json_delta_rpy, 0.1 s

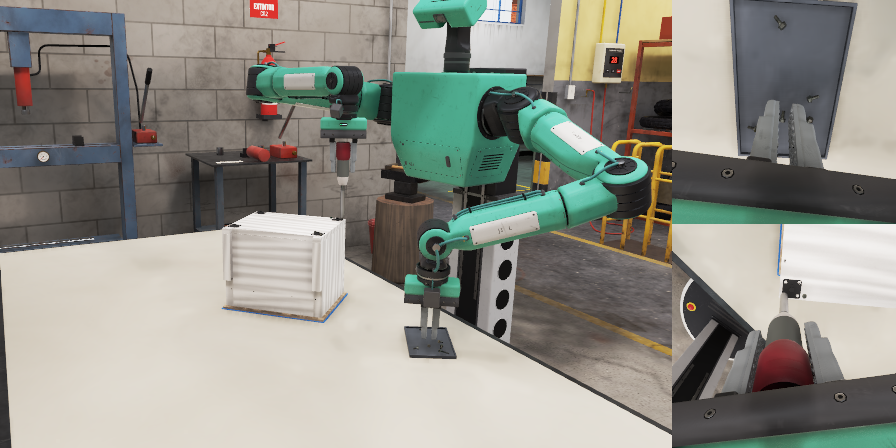R 451 12 335, 0 1 -100, 78 -62 -1, 36. L 483 365 31, -5 -5 -100, -70 71 0, 10. Base. Camera 1371 1210 559, -58 -78 -24, -80 60 2

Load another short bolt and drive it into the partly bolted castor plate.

{"right": {"grip": 0.24}}
